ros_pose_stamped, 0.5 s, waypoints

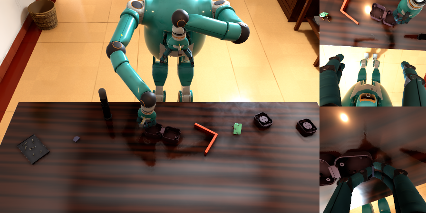R 604 -170 810, -13 -8 -99, -29 -95 11, 0, tips 0 -8 144, 12 9 146, -12 9 146. L 439 -21 1084, 0 0 -100, 0 -100 0, 126, tips 0 75 145, 12 -74 147, -12 -74 147. Base. Camera 1407 -114 1935, -64 1 -77, 1 100 1
right_pose: {position: {x: 0.6039, y: -0.1699, z: 0.8104}, orientation: {x: 0.986, y: -0.151, z: -0.057, w: 0.048}}
right_gripper: {position: 0.0000}
right_thumb: {thumb_x: 0.0000, thumb_y: -0.0082, thumb_z: 0.1444}
right_index: {index_x: 0.0115, index_y: 0.0086, index_z: 0.1461}
right_middle: {middle_x: -0.0115, middle_y: 0.0089, middle_z: 0.1460}
left_pose: {position: {x: 0.4393, y: -0.0206, z: 1.0843}, orientation: {x: 1.000, y: 0.002, z: 0.001, w: 0.001}}
left_gripper: {position: 0.1261}
left_thumb: {thumb_x: 0.0000, thumb_y: 0.0751, thumb_z: 0.1455}
left_index: {index_x: 0.0115, index_y: -0.0741, index_z: 0.1465}
left_middle: {middle_x: -0.0115, middle_y: -0.0741, middle_z: 0.1465}
base: {forward: 0.0000, left: 0.0000, turn_left: 0.000}

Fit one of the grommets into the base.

right_pose: {position: {x: 0.6039, y: -0.1704, z: 0.8011}, orientation: {x: 0.986, y: -0.151, z: -0.053, w: 0.046}}
right_thumb: {thumb_x: 0.0000, thumb_y: -0.0027, thumb_z: 0.1424}
right_index: {index_x: 0.0115, index_y: 0.0030, index_z: 0.1441}
right_middle: {middle_x: -0.0115, middle_y: 0.0041, middle_z: 0.1441}
left_pose: {position: {x: 0.4391, y: -0.0207, z: 1.0841}, orientation: {x: 1.000, y: 0.002, z: 0.001, w: 0.001}}
base: {forward: -0.0006, left: -0.0005, turn_left: 0.000}
